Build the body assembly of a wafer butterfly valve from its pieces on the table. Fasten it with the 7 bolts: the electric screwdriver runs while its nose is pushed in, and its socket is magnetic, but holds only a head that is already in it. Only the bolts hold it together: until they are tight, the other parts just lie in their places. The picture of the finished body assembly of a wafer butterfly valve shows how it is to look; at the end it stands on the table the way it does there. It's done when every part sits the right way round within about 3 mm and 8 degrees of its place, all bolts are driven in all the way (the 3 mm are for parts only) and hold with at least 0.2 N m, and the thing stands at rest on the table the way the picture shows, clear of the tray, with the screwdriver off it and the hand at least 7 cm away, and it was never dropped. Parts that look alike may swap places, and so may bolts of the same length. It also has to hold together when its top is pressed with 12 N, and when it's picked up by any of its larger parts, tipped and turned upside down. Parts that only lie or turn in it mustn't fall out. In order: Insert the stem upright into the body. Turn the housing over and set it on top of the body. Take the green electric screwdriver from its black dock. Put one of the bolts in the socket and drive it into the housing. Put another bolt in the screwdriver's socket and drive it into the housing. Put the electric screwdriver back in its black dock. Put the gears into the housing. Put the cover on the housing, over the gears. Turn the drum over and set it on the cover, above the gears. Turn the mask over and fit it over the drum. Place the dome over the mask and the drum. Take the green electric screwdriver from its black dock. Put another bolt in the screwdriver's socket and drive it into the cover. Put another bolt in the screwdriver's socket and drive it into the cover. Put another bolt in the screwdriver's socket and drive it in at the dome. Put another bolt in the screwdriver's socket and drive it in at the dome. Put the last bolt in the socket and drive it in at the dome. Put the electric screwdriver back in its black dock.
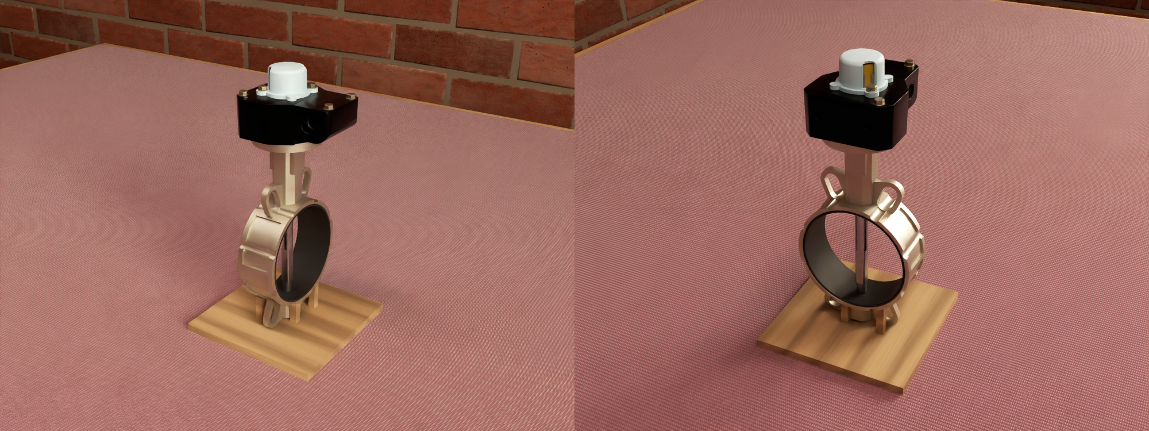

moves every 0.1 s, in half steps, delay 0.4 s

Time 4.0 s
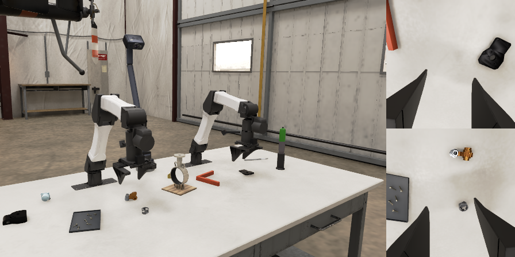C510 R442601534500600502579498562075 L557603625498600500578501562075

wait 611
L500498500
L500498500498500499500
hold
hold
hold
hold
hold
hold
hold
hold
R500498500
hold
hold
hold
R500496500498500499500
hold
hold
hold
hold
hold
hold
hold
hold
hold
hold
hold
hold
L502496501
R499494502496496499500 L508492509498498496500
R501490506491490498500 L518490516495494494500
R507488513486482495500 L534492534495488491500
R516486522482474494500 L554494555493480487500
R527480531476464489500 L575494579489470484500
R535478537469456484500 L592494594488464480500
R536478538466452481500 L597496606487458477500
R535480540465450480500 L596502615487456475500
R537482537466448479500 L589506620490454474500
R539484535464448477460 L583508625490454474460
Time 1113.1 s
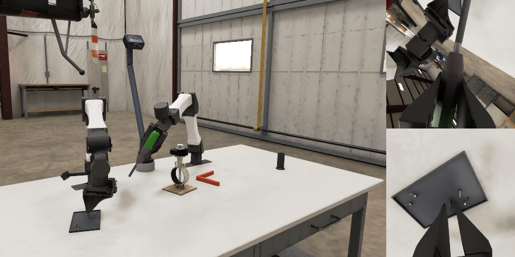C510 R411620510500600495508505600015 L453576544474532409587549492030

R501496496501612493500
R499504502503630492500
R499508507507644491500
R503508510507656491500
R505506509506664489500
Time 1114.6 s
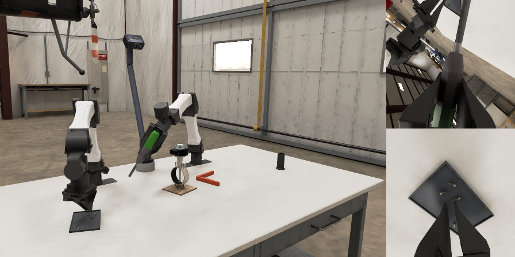C510 R409621511500600496593499463012 L453576544474532409587549492030

R504488485493588492500
R503490487495568494500
R503488487494550495500
hold
hold
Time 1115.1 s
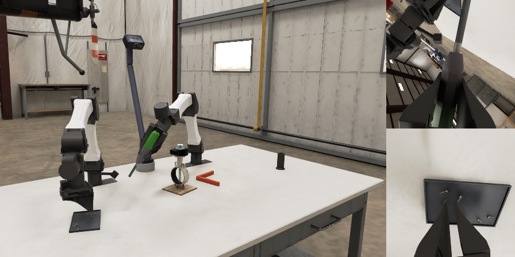C510 R410621512499600497545497411012 L453576544474532409587549492030

hold
hold
R501488496
hold
hold
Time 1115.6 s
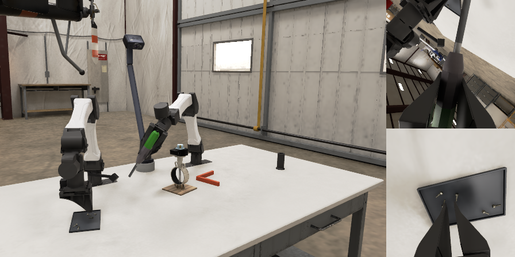C510 R411621511499600497519497402012 L453576544474532409587549492030

hold
hold
hold
hold
hold
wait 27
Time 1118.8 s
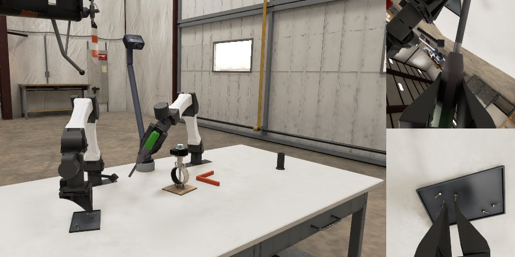C510 R411621511499600496517497402012 L453576544474532409587549492030

hold
R498490496494506498500
R494494495496512499500
R493498492494522498500
R495504491494532498500
R495520491498540499500
R493534489501544498500
R495532481501540498500
R498528473498532499500
R498526476501524498500
R496526482503516500500
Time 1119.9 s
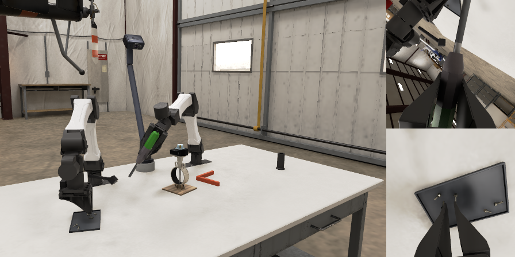C510 R410623511499600497509497400012 L453576544474532409587549492030

R497522488
R497516488502508501500
hold
hold
hold
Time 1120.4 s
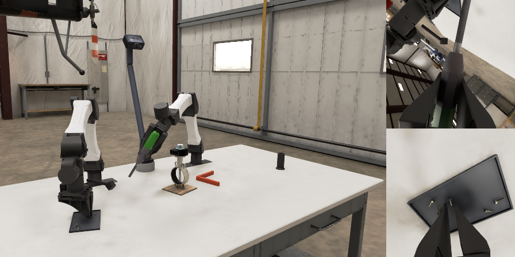C510 R410626509499600498493498400012 L453576544474532409587548492030

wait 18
R497512488500504500488
hold
hold
hold
hold
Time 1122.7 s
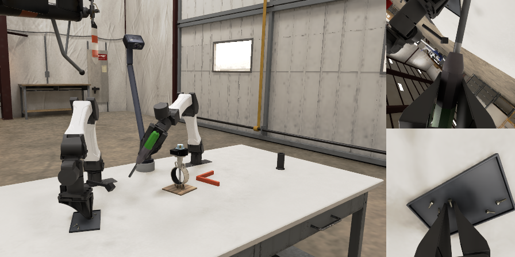C510 R410626509499600498492498400012 L453576544474532409587548492030

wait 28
R497500490499504502500
R497482490494502501500
R502462491494500498500
R508444496495498496500
R514432505497494490500
R518424519501492486500
R526436545510488477500
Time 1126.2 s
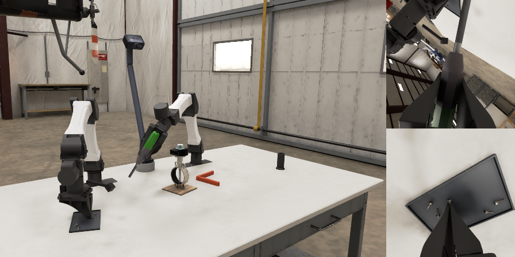C510 R410626508499600498492498400001 L453577544474532409587548492030

R534466580522484469500
R541488603531482461500
R545500618534480453500
R547504625535480449500
R551496620533482445500
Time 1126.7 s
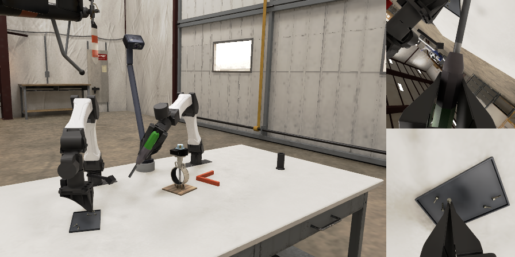C510 R412620510503600499494500400001 L453577544474532409587548492030

R555482609527484440500
R557472600522488439500
R558462595520490435500
R554454593520494435500
R552448586519498434500
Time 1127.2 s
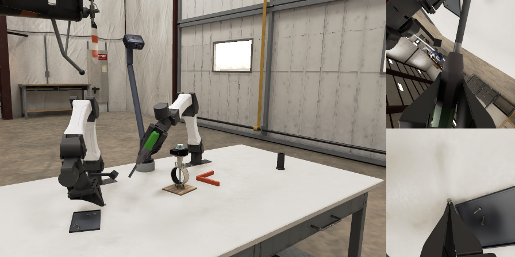C510 R418623529524595521505520402001 L453577544474532409587548492030

R550444582516502434500
R550438572515504435500
R551430562514506440500
R551424542512510449500
R548422520511512460500
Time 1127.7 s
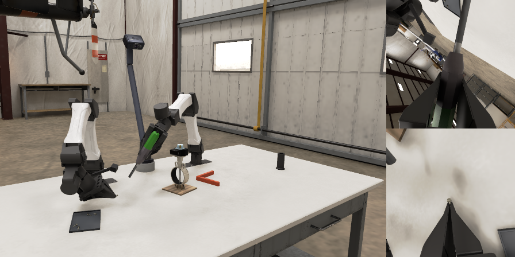C510 R425620545550579536517531407001 L453577544474532409587548492030

R542428505509514472500
R534440499
R524454498
R515466497506508492500
hold
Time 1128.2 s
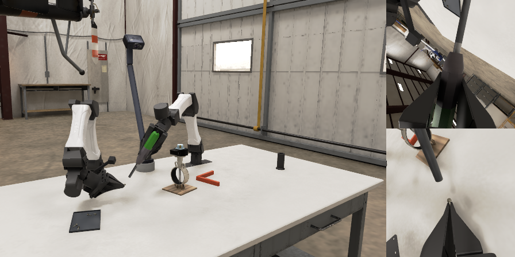C510 R432612554569560540523534409001 L453577544474532409587548492030

R508480496
hold
hold
hold
hold
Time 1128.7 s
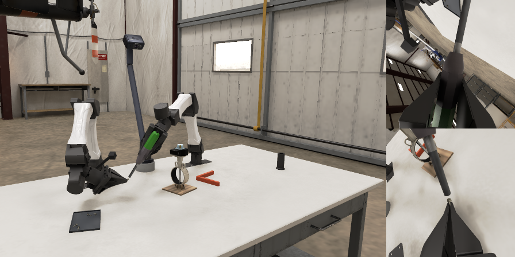C510 R435608554573555540522536409001 L453577544474532409587548492030

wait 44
R507484498500502497500 L495426481474498510500
R506484495495500496500 L497408485471498511500
R506484495491498498500 L500396487470500509500
R508482493 L500394487
R509482492490498497500 L499394489
R507480491490498497500
R506480489490498497500
R506480489490498497500
R506480489 L496398489471500511500
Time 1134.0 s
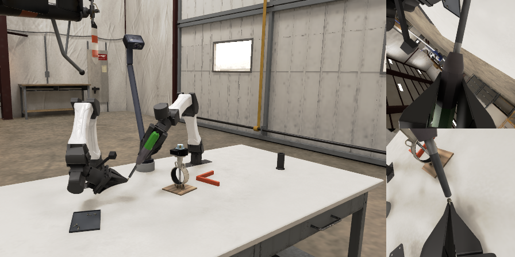C510 R436607554573555540522536409001 L453577544474532409587548492030

R507480491491498495500 L495404491473502509500
R508480493491498495500 L493410492474502510500
hold
hold
hold
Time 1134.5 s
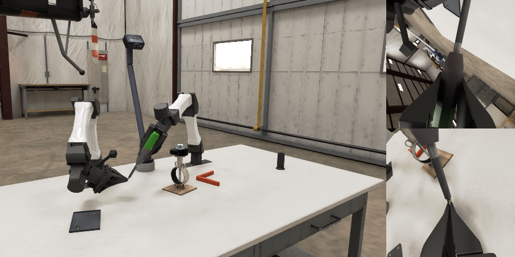C510 R436607553573556539523533408001 L453577544474532409587548492030

hold
hold
L493410492
hold
hold
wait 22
